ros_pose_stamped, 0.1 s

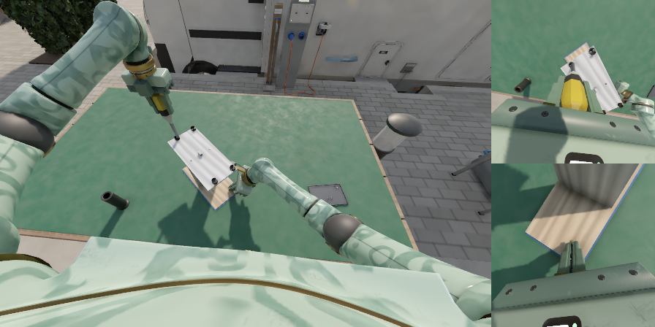R 406 94 21, 0 57 -82, 100 1 0, 2. L 519 309 332, 1 0 -100, 1 -100 0, 33. Base. Head 5 57. Camera 112 6 677, 54 5 -84, 9 -100 0
right_pose: {position: {x: 0.4060, y: 0.0938, z: 0.0214}, orientation: {x: -0.672, y: -0.678, z: -0.212, w: 0.212}}
right_gripper: {position: 0.0018}
left_pose: {position: {x: 0.5191, y: 0.3089, z: 0.3316}, orientation: {x: 1.000, y: 0.004, z: 0.004, w: 0.002}}
left_gripper: {position: 0.0327}
base: {forward: 0.0000, left: 0.0000, turn_left: 0.000}
head: {pan: 0.094, tilt: 0.991}

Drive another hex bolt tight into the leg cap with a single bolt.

right_pose: {position: {x: 0.4058, y: 0.0936, z: 0.0201}, orientation: {x: -0.672, y: -0.678, z: -0.211, w: 0.211}}
right_gripper: {position: 0.0000}
left_pose: {position: {x: 0.5194, y: 0.3098, z: 0.3306}, orientation: {x: 1.000, y: 0.005, z: 0.004, w: 0.000}}
left_gripper: {position: 0.0000}
base: {forward: 0.0000, left: -0.0001, turn_left: 0.000}
